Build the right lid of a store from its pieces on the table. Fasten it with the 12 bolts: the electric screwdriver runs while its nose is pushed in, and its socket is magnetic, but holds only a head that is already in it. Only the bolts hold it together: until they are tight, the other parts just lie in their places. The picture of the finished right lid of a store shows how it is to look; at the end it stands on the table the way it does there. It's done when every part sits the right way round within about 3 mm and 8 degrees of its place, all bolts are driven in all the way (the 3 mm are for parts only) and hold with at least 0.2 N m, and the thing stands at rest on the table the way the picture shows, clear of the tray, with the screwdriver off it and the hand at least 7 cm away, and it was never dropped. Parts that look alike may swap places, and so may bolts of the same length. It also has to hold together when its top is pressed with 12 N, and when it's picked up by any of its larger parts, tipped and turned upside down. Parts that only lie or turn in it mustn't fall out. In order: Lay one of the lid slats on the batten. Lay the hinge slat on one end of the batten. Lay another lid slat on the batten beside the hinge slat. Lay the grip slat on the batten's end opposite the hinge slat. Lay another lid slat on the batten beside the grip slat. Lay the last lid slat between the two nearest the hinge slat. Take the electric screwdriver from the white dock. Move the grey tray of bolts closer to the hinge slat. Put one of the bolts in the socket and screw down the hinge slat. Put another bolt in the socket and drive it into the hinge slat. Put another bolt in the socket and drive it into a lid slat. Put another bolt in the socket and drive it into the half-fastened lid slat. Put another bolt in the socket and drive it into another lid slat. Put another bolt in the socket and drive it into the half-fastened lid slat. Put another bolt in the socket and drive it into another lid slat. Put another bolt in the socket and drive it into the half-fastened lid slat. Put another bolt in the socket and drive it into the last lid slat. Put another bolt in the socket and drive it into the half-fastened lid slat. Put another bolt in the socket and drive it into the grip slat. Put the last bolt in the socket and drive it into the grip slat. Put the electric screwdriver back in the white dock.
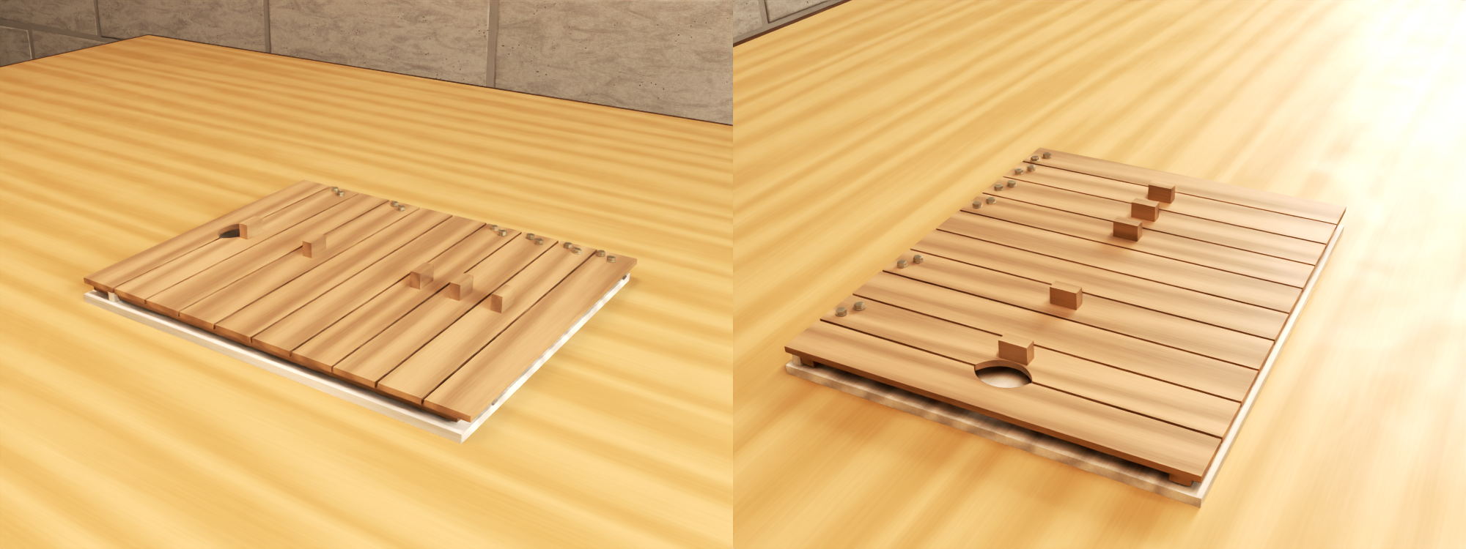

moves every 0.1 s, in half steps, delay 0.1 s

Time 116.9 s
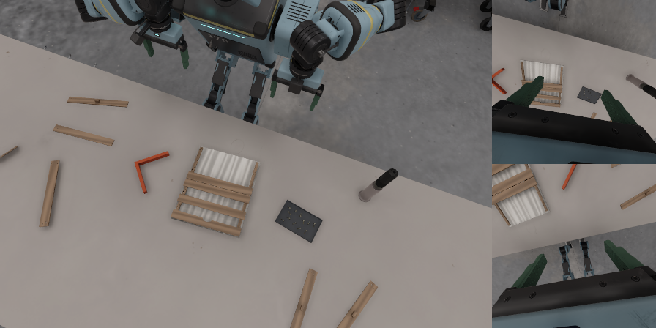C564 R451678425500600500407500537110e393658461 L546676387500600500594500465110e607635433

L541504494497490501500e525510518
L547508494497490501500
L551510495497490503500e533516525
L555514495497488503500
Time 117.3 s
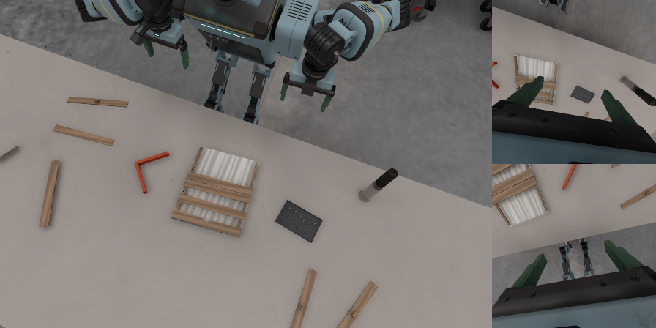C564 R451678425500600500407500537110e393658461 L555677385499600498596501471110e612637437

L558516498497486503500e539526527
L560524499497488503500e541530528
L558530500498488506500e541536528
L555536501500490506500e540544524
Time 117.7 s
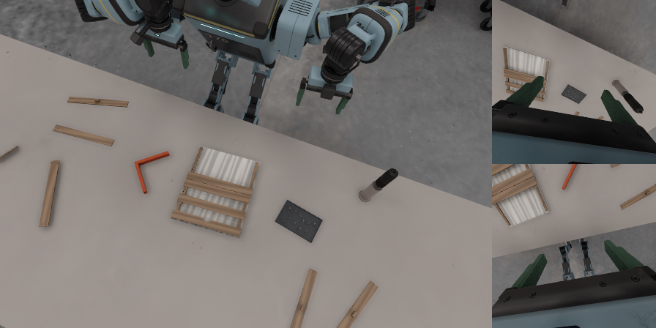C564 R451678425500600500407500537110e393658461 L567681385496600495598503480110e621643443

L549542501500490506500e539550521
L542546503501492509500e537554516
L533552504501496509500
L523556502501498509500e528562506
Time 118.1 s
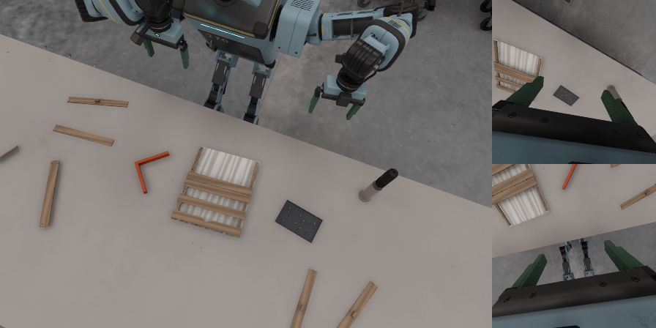C564 R451678425500600500407500537110e393658461 L578690385490599494599509487110e630654447

L510560502504500508500
L497560501504504508500e515564493
L485560501501506509500e512570485
L474558501501510509500e505568481
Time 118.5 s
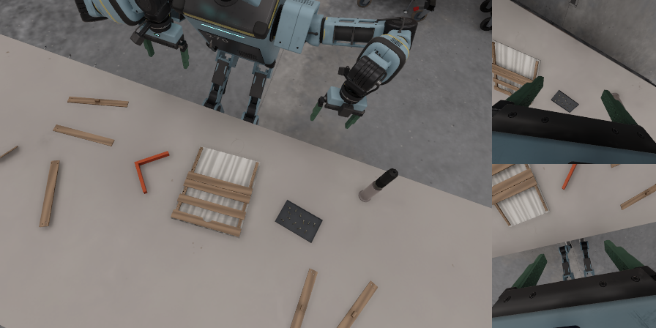C564 R451678425500600500407500537110e393658461 L580702386484599496598516487110e635668447

L461554501500514506500e497562473
L451552499500516504500
L443544498499518504500e487554461
L439538498497518503500e481544459
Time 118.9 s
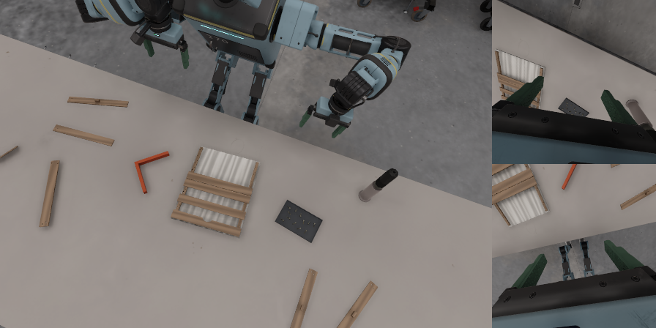C564 R451678425500600500407500537110e393659461 L572714386478598498595521478110e634682442

Re500500500 L434532501495520502500e477536457
L431528502494522500500e474528456
L423516506492526499500e466524447
L426508504490526498500e465512451
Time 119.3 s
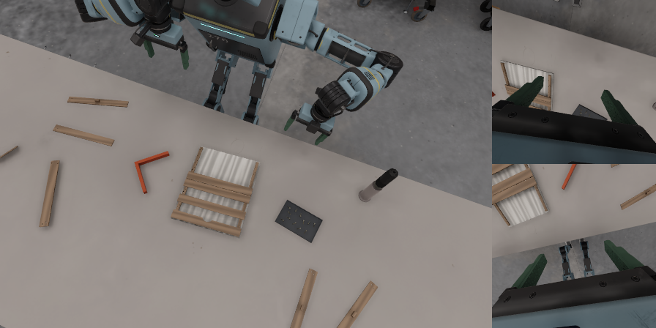C564 R451678425500600500407500537110e393658461 L559722386477597499591521464110e630691433

L436514506491524497500e465510455
L440508506491522497500e466500460
L444506507491520497500e467498462
L449502506489520496500e468494465
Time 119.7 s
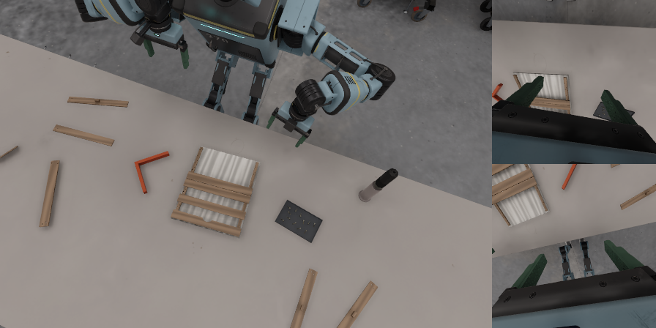C564 R451678425500600500407500537110e393658461 L545724386479598496583516447110e622693422

L456500509489518494500e469492467
L461498507489516494500
L467498507491514495500e474488478
L472500507493512495500
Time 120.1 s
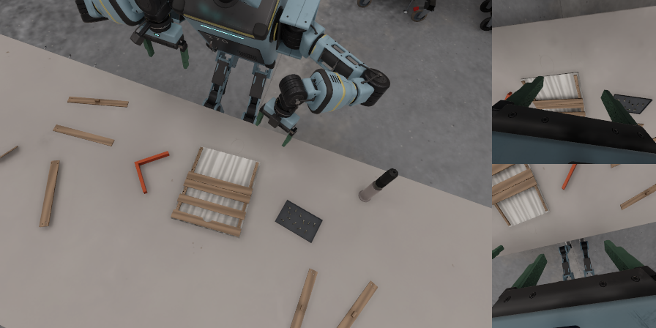C564 R451678425500600500407500537110e393658461 L535724388482598491576507435110e615692415

L479500505493510495500e484484486
L483502504495508496500
L489496502494506498500
L493498502496504499500
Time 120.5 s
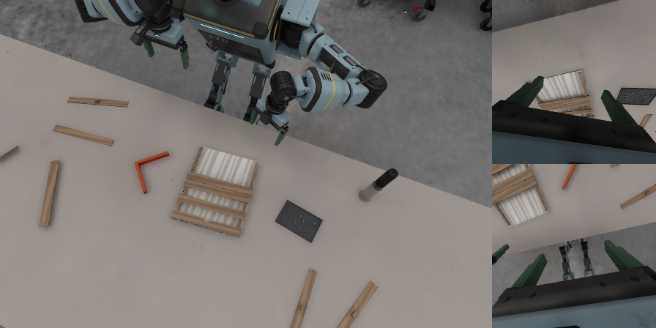C564 R451678425500600500407500537110e393658461 L530724389485598487570502429110e611689411

hold
hold
L500500500
hold
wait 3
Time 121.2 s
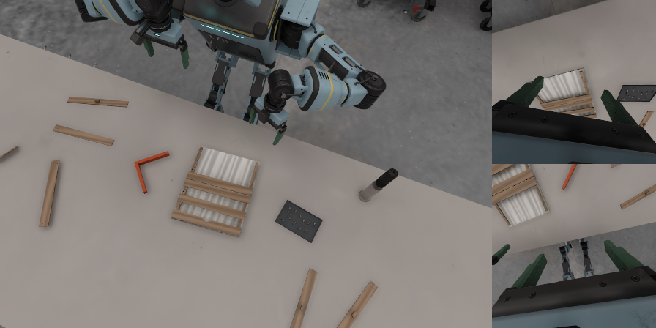C564 R451678425500600500407500537110e393658461 L529724389485598486569500428110e611689411

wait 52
R498502499500500500497
R490508503501504498500e488500508
R481516506501508496489e475498521
R462528511500514494500e455500541
R443542515501522492478e438502562
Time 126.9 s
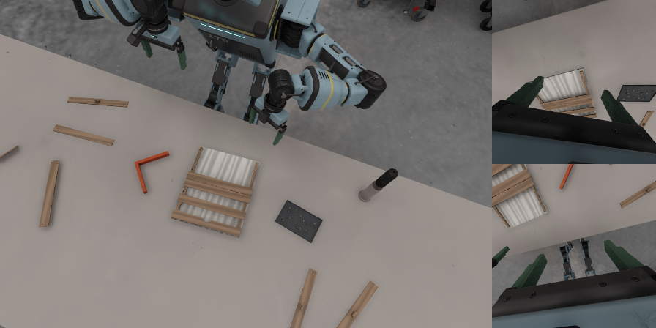C564 R448680425502600500409501540110e390658463 L529724389485598486569500428110e611688411

R427552518502528488500e430504579
R420558519501530485487
R418562519503532486500e433542576
R421564517503532486490
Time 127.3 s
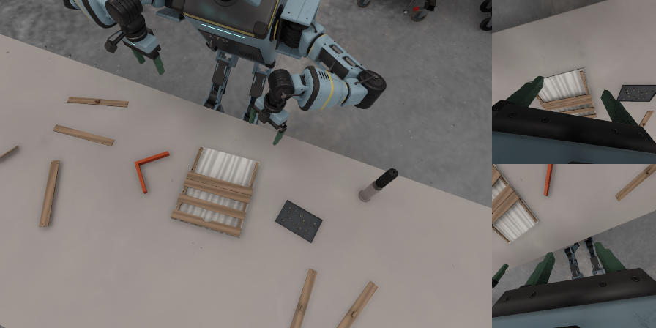C564 R432692429511599500419509559077e376661478 L529724389485598486569500428110e611689411

R420564519505532487500
R420564521505532487489
R418564521505532487500
R418564521507532488490
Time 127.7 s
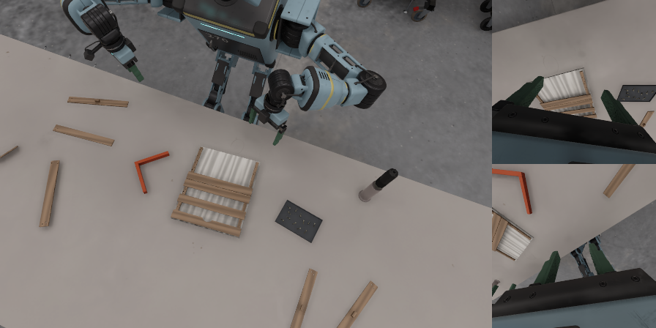C564 R415706433521598500437514577056e364672494 L529724389485598486569500428110e611688411

R420562521507532488500
R420562521507530488492e484530567
R418562521509530486500
R418562521509530486494
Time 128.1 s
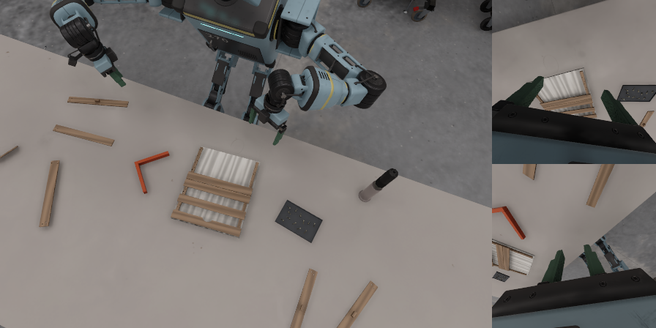C564 R397719438530595499458514590038e359681509 L529724389485598486569500428110e611688411

R420562521509530486500
R420562521511530487496
R420562521511530487500
R420562519513530488497
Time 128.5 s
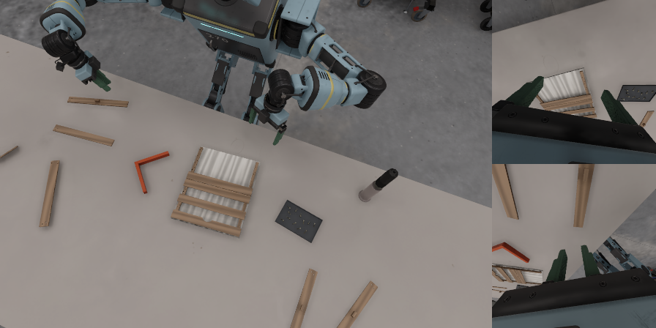C564 R379733442540592499481510598028e358686519 L529724389485598486569500428110e611688411

R421562517513530488500
R425560517511528487500
R442554513508520490500e500508494
R463546508506512496500
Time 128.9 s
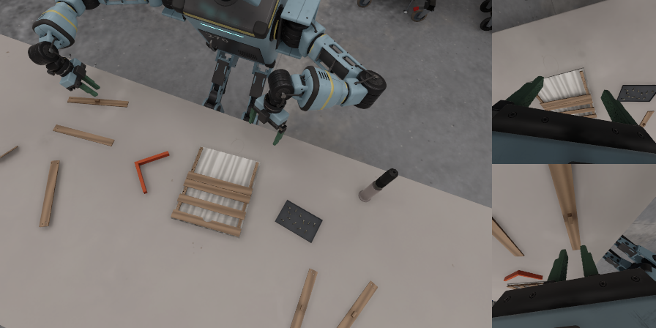C564 R363746446549587497503501600025e358690521 L529724389485598486569500428110e611688411

R482536504503506499500
R495530502500502500503
R500516500
R500504500500500500497
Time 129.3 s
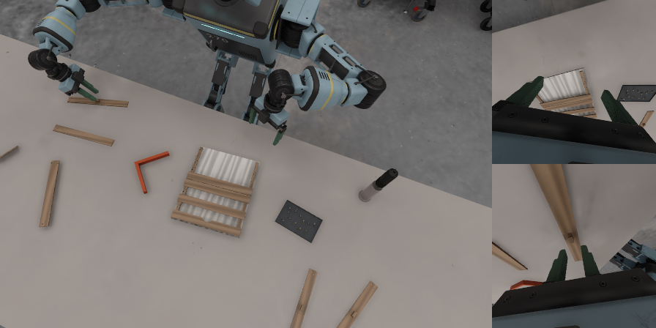C564 R359754447550587497506500600028e358692519 L529724389485598486569500428110e611689411

hold
hold
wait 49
R500504500
R501510498
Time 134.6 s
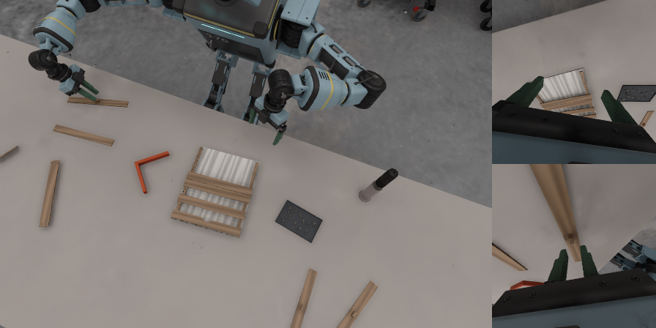C564 R359754447550586497507500600024e358692519 L529724389485598486569500428110e611689411

R501518498
R500526500
R497526501
R498520499
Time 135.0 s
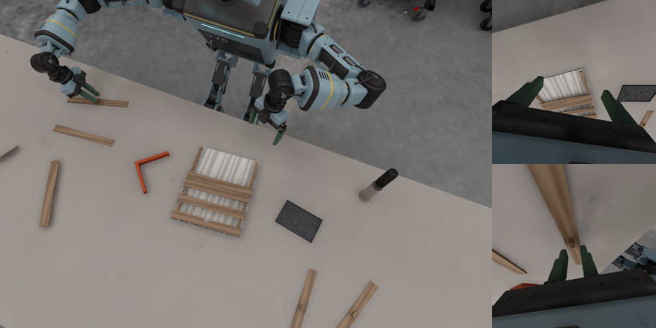C564 R360757446550586497506500600024e358693519 L529724389485598486569500428110e611689411

R500512500
R500504500500500500476
hold
hold
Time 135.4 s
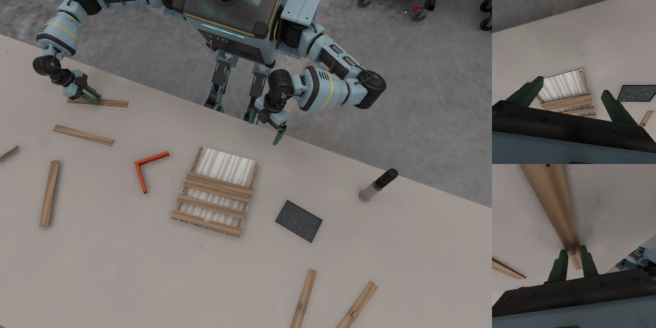C564 R359760446550586497506500600023e358694518 L529724389485598486569500428110e611689411

hold
hold
R500494500
R500482500
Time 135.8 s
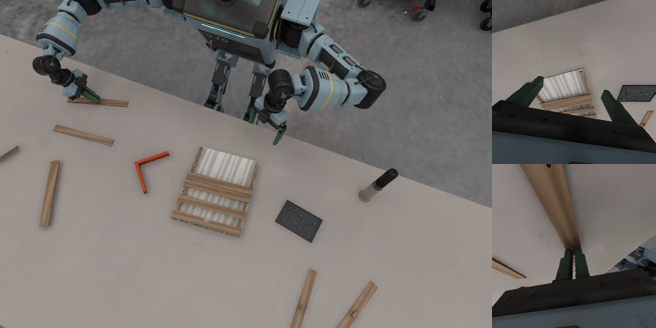C564 R359760446550586497506500600007e358694518 L529724389485598486569500428110e611689411

R503464499500502500500
R509448499500504500500
R526440495500510500500
R550442493500520500500
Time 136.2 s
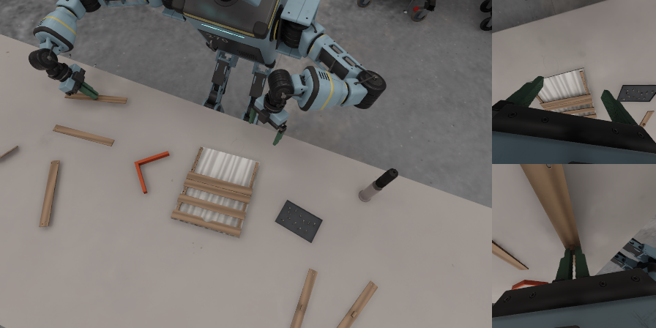C564 R361751446550587496509500600007e358692520 L529724389485598486569500428110e611689411

R571446488500530500500
R587448485500536500500
R593450486498538499500
R595454486499540497500
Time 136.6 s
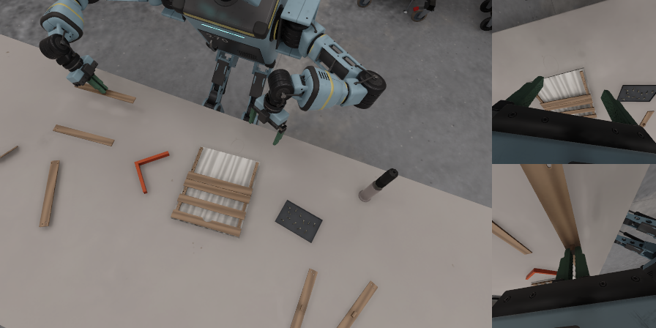C564 R377740443547587484531500595007e358689528 L529724389485598486569500428110e611689411

R593454486499540497500
R591452485501540498500
R584454486501538498500e501484498
R574458489500534500500
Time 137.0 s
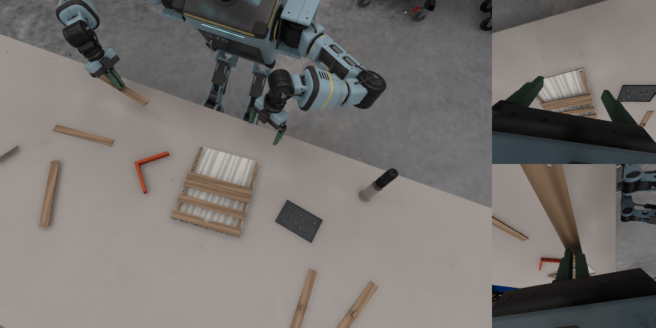C564 R397730441540587471558500582007e358687532 L529724389485598486569500428110e611689411

R556468493500526500500
R536482494501516498500
R518490496499508497500
hold
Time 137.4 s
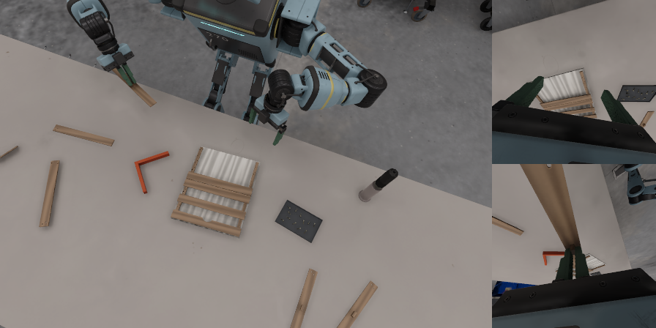C564 R407724439535587465571500571007e358685529 L529724389485598486569500428110e611687411

hold
hold
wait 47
B500498503
B500493510
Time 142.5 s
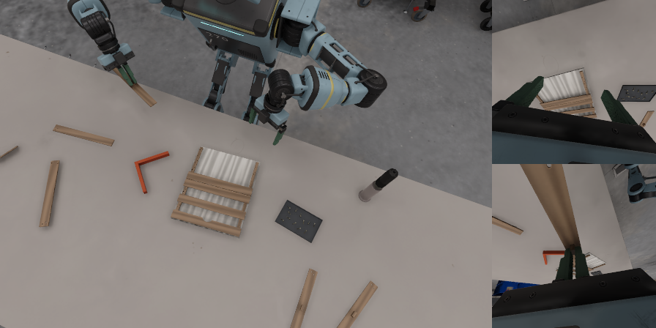C564 R407724439535586464571500570007e358685530 L529724389485598486569500428110e611687411

B500487518
B500482526
B500477532
B500473539
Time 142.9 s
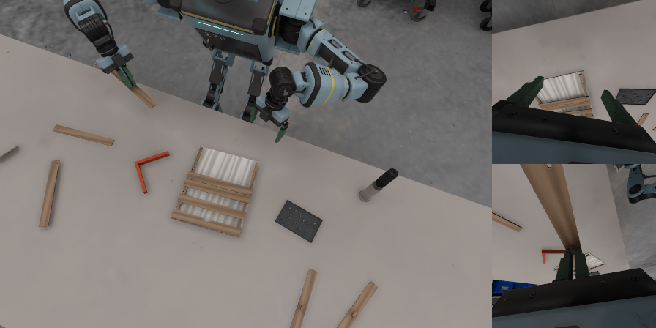C564 R407724436537586466568500574007e353685524 L531724392486598485573500431110e611687418

B501470544
B501467547
B501465550
B501464552
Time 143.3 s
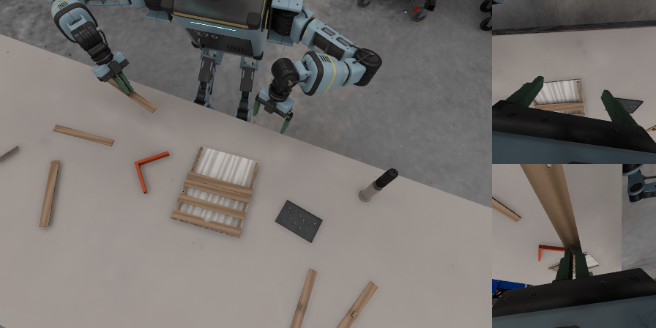C564 R406723428541586471558500582007e342685508 L534724400488598483581500441110e611687436

B501463553
B501464552
B501465550
B501467547
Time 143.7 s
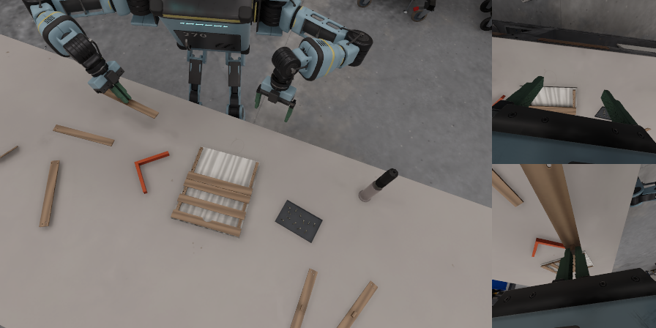C564 R406724418545586478544500590007e330685487 L537724411491598482589500454110e607687459

B501470543
B501474538
B501479531
B500483525
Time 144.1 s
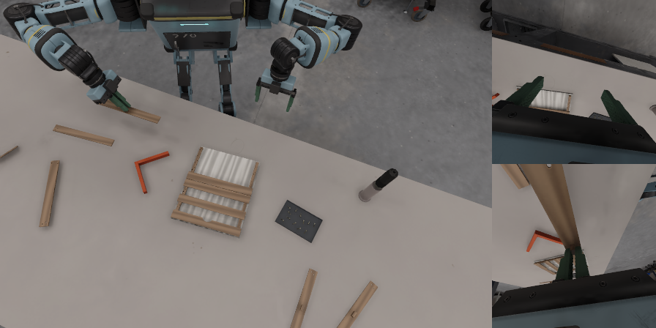C564 R407724410548586484532500595007e323685468 L538724420493598481594500467110e602687476

B500488518
B500493510
hold
hold
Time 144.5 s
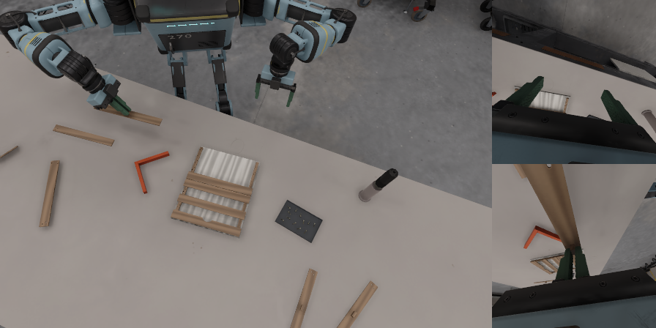C564 R408724406549586486526500596007e321685460 L538724424494598480596500472110e599687484

hold
hold
hold
hold
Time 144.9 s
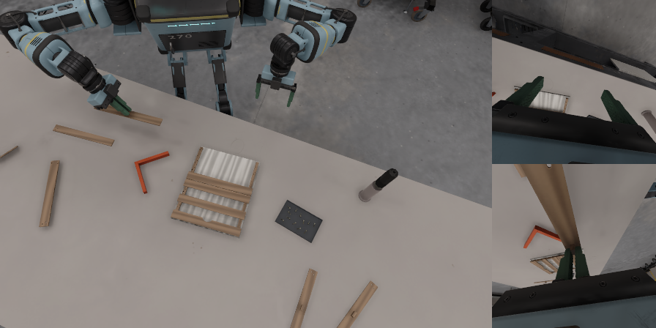C564 R409724406549586486526500596007e321685460 L539724424494598480596500472110e599687484

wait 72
R503500499
R508502495
R519506488
R540512479
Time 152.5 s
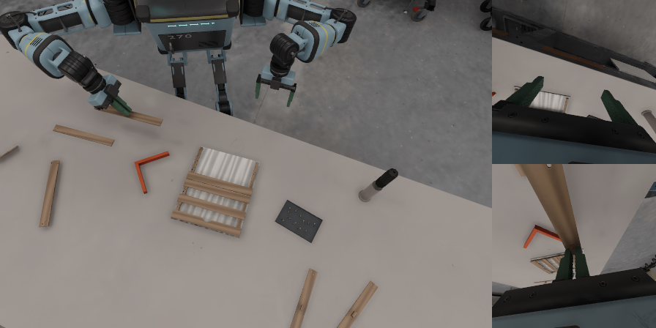C564 R409724406549586486526500596007e321685459 L539724424494598480596500472110e599687484

R559516467
R576520458
R585522455
R590524453e566506420
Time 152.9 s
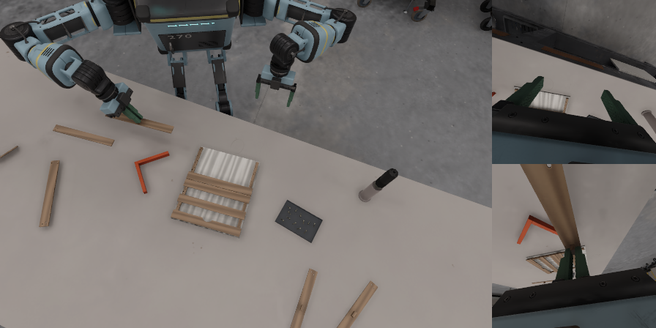C564 R421727399548586487526500597007e329687446 L539724424494598480596500472110e599687484

R589524450
R589524450
R588526452
R588526452
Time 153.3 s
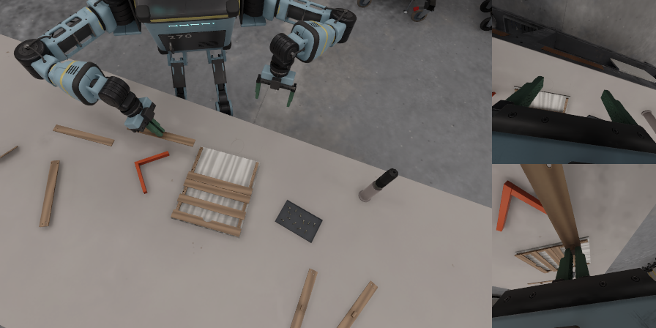C564 R441732389548587487526500597007e345689430 L539724424495598480596500472110e599687484

R588526452
R588524452500502500500e589508456
R588524452
R589522450
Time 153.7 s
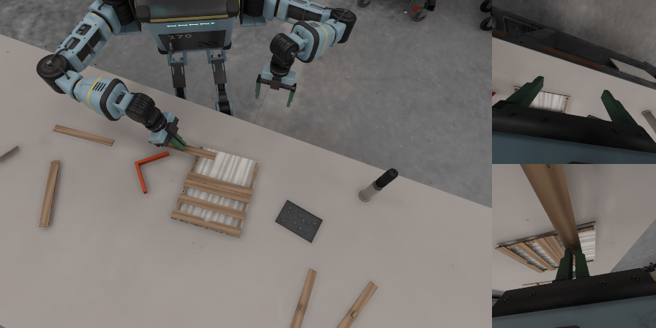C564 R460738379548587487526500596007e364692419 L539724424495598480596500472110e599687484

R587526449
R587524449
R584524452
R576520458
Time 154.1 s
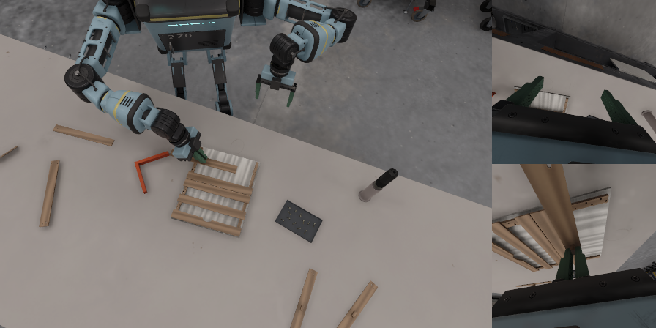C564 R479744369548587487527499596007e385695413 L539724424495598480596500472110e599687484

R560522465
R539528476
R518532485501500498500
R505530493
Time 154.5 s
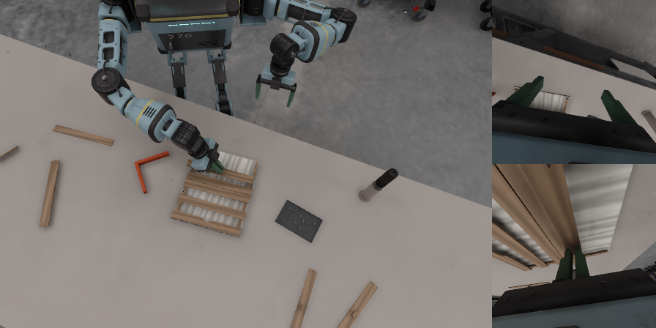C564 R493749362548587487527500596007e403698413 L539724424494598480596500472110e599687484

R501524498
R500516500
R500508500
hold
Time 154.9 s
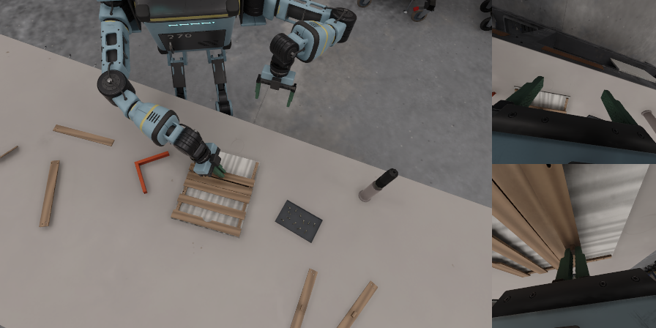C564 R494754361549586487527499596007e405701414 L539724424494598480596500472110e599687484

hold
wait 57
R500502500498500499500
hold
R500504500
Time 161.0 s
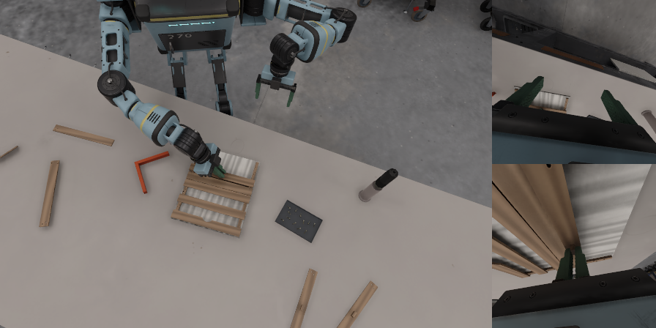C564 R494755361549586487527499596007e405701414 L539724424494598480596500472110e599687484

hold
R500504500
R500506500
R500506500
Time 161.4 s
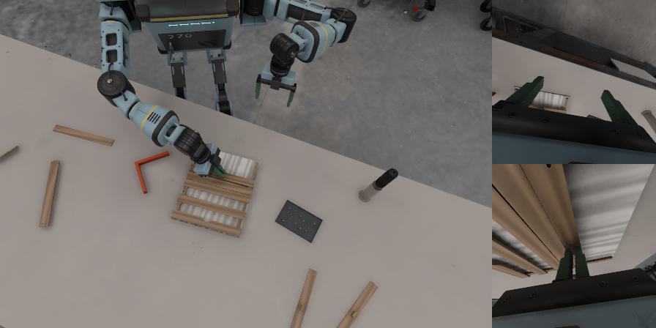C564 R494755361549586487527500596007e405701414 L539724424494598480596500472110e599687484

R501504498
R501504498
R500504500
hold
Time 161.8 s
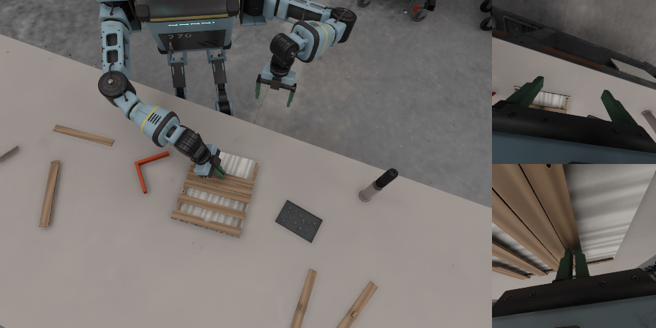C564 R494756361549586487527500596007e405702414 L539724424494598480596500472110e599687484

hold
hold
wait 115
R500504500500502500517
hold
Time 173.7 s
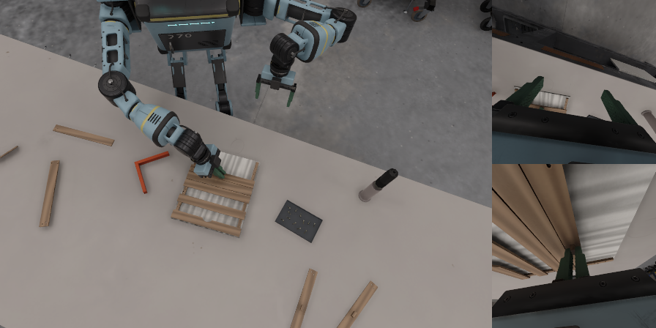C564 R494756361549586487527500596007e405702414 L539724424494598480596500472110e599687484

R500502500500500500500
hold
R502496501
R502488501
